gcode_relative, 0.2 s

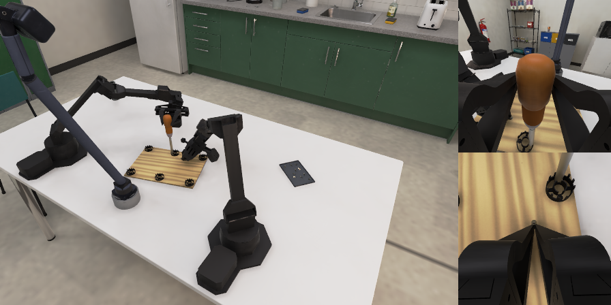R 299 -51 783, -13 52 -84, 97 24 0, 2. L 306 30 937, -90 -43 -12, -43 90 -2, 37. Camera -491 -757 1633, 68 40 -62, 52 -86 0

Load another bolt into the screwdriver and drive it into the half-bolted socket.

T1 G91 G1 X0.7 Y1.7 Z-0.7 A0.3 B-0.2 C-0.1 S0.0
T2 G91 G1 X0.0 Y0.0 Z0.0 A0.0 B0.0 C0.0 S32.4
